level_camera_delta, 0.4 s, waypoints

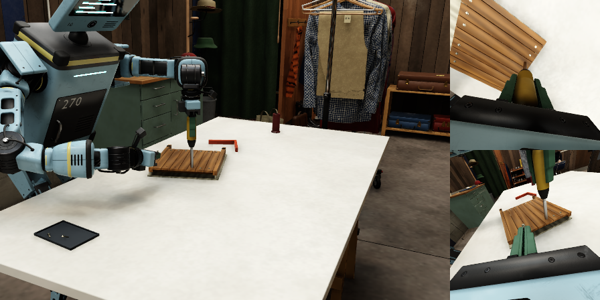R -232 458 1448, 41 22 88, 91 3 -42, 2. L -115 395 1534, 0 100 0, 23 0 -97, 34. Base. Camera 1328, 0 29 96, 100 -2 0

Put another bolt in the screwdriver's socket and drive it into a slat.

R509497518506500494499 L500505500500500501491 B500500500
